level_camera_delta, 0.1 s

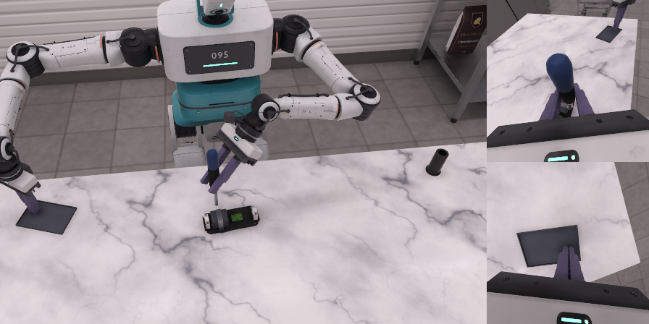R -623 1042 721, 0 100 1, -88 0 47, 2. L -88 909 707, -57 70 -43, -59 2 81, 30. Base. Camera 1821, 0 76 66, 100 0 0

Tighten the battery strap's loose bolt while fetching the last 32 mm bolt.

R505481500500497498498 L502487486503513498470 B500500500
